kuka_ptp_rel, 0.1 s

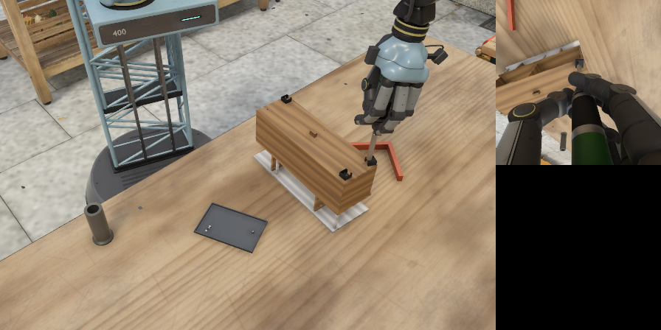R joints -37 47 -17 68 2 69 34, 803 337 1044, 4 -19 -98, 98 -16 7, 20, tips 0 -17 176, 30 -6 173, 0 26 178, -30 -5 174. Torso joints 504. Base. Camera 1377 -184 1638, -65 28 -71, 39 92 0

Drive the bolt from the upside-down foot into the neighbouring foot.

PTP_REL {A1 0.01, A2 -0.09, A3 -0.01, A4 -0.10, A5 -0.02, A6 0.18, A7 -0.02}
GRIP(5.0)
